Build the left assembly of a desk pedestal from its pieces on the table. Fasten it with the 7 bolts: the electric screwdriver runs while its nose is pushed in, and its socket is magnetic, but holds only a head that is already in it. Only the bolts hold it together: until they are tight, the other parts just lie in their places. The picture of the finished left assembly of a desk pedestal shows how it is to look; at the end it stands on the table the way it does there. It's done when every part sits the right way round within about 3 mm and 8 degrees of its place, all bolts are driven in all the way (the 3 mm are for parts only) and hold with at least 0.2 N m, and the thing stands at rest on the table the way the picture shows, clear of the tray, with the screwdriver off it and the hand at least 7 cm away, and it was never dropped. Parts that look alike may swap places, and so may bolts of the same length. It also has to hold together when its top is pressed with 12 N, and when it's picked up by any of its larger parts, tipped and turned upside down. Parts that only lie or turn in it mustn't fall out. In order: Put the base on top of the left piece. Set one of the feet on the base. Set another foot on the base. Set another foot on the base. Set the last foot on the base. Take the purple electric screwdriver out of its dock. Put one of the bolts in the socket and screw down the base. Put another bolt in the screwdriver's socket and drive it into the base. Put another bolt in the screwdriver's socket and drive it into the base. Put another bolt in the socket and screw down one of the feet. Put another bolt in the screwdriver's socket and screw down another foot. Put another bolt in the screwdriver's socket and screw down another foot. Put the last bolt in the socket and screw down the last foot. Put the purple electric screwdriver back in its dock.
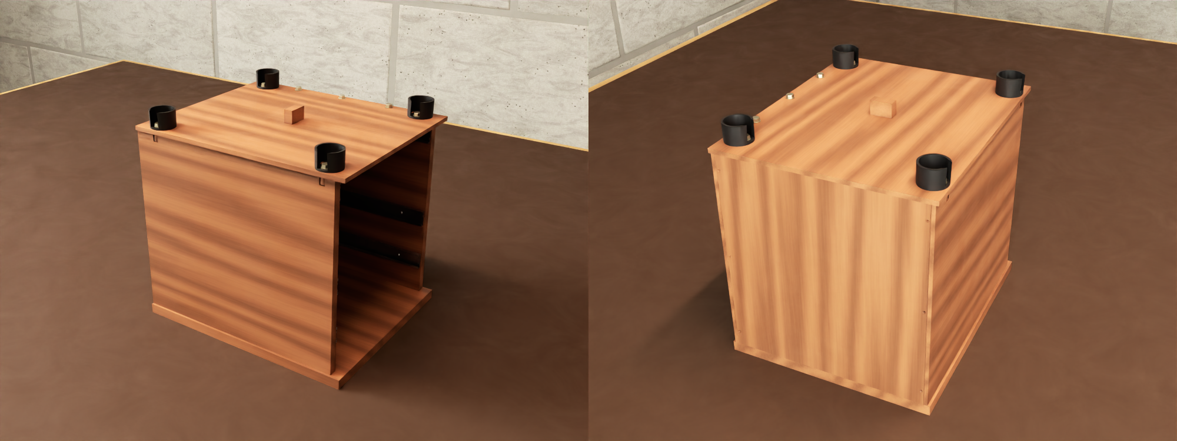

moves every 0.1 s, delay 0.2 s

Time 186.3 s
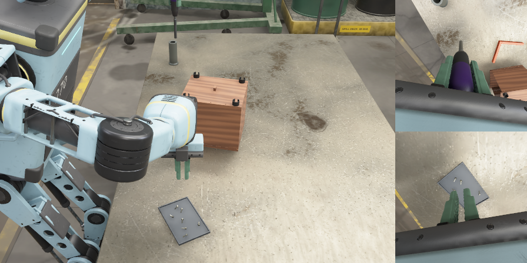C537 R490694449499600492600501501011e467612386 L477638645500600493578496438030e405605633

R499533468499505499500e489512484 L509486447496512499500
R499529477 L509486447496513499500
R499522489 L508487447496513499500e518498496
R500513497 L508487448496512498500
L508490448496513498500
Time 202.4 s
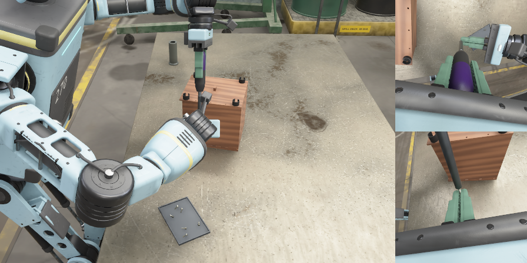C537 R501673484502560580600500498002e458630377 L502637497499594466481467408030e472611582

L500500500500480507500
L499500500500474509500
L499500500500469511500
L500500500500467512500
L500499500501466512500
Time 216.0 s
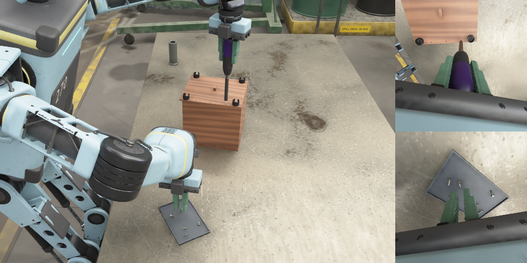C537 R488714442498599490598500479011e465622384 L523635518500600500588499452030e474596576

hold
L500500501
L499500501
L498500500
hold
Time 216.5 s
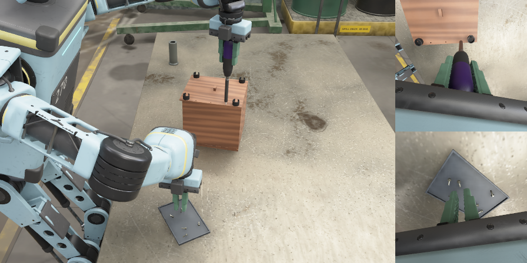C537 R488714442498599490598500479011e465622384 L523636518500600500588500452030e474596576

L500500498
L501500498
L502500499
L502500501
hold
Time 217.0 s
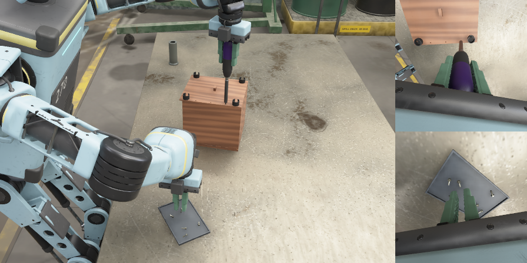C537 R488714442498599490598500479011e465622384 L523637518500600500588500452030e474597576

L500500501
L499500501
L499500500
hold
hold
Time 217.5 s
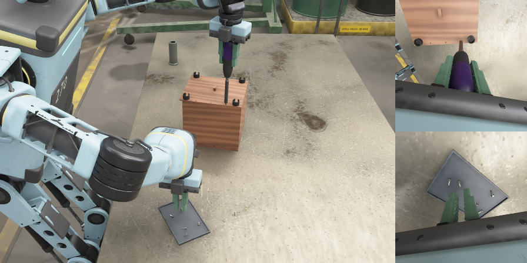C537 R488714442498599490598500479011e465622384 L523637518500600499588500452030e474597576

L500500500
hold
hold
Le502511497
hold
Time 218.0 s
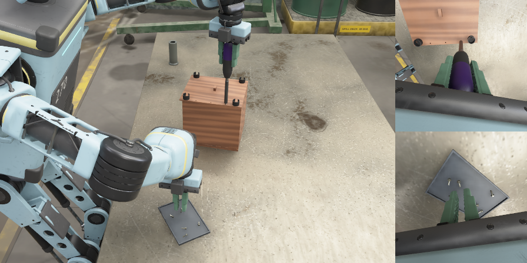C537 R488714442498599490598500479011e465622384 L523638518500600500588500452030e474597576

hold
hold
hold
hold
L500499500
hold
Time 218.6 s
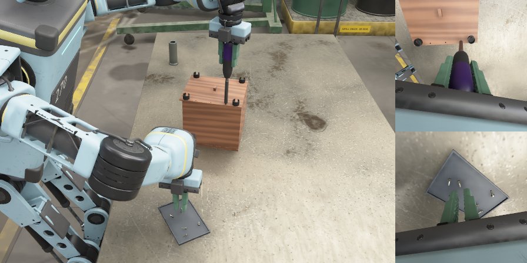C537 R488714442498599490598500479011e465622384 L523638518500600500588499452030e474600576

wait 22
L500500500
L500502500
L500505500
L500507500
hold
hold
L501505500
hold
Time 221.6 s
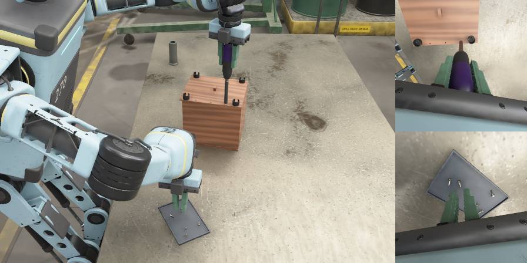C537 R488714442498599490598500479011e465622384 L523639518501600500588499452030e474601576

L500505500
L500505500
hold
L501506500
hold
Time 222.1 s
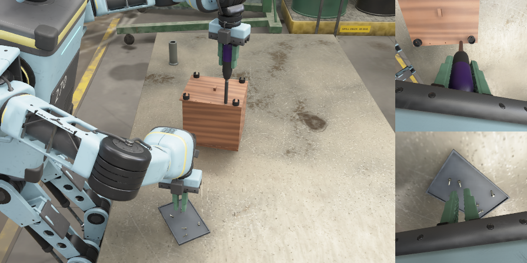C537 R488714442498599490598500479011e465622384 L523639518501600500588499452030e474601576

hold
hold
hold
hold
Le501508500
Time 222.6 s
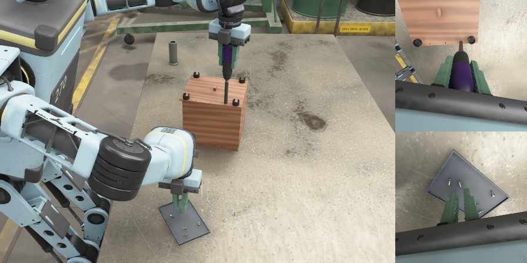C537 R488714442498599490598500479011e465622384 L523639518500600500588500452030e475601576

hold
L500506500
hold
hold
hold
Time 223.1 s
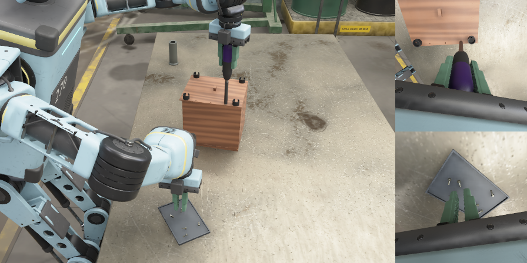C537 R488713442498599490598500479011e465622384 L523639518501600500588499452030e475602576

L501506500
hold
hold
hold
hold
